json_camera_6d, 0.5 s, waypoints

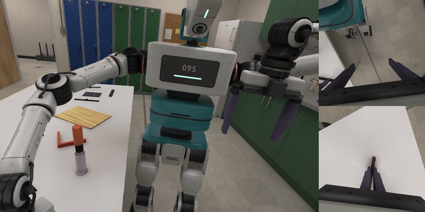R -318 400 414, -10 91 40, -45 31 -83, 9. L 256 75 464, -11 91 40, 99 15 -7, 128. Base. Camera 578, 11 -91 -40
{"right": {"position": [-0.318, 0.400, 0.414], "rotation": [0.886, 0.267, -0.380, -0.452, 0.314, -0.835], "gripper": 0.009}, "left": {"position": [0.256, 0.075, 0.464], "rotation": [0.129, -0.385, 0.914, 0.985, 0.155, -0.074], "gripper": 0.128}, "base": [0.000, 0.000, 0.000]}

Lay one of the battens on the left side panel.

{"right": {"position": [-0.315, 0.371, 0.401], "rotation": [0.886, 0.267, -0.380, -0.453, 0.314, -0.834], "gripper": 0.000}, "left": {"position": [0.255, 0.075, 0.464], "rotation": [0.129, -0.385, 0.914, 0.985, 0.155, -0.074], "gripper": 0.128}, "base": [0.000, 0.000, 0.000]}
